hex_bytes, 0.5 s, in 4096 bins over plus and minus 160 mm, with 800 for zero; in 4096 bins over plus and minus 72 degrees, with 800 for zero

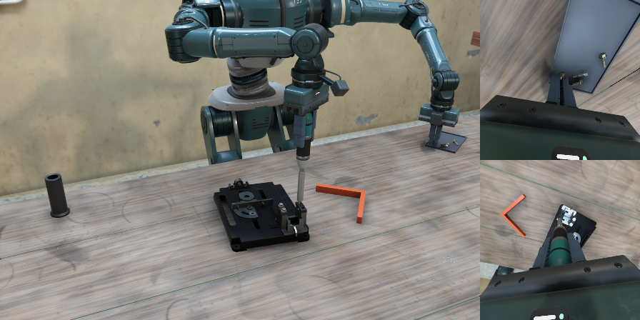R 139 413 912, 0 100 -2, -61 -1 -79, 30. L 638 640 1383, 0 100 0, 83 0 -56, 4. Base. Camera 655, 0 45 89, 100 0 0

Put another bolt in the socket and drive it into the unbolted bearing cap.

804800815800800800FFF800800800800800800FFF800800800
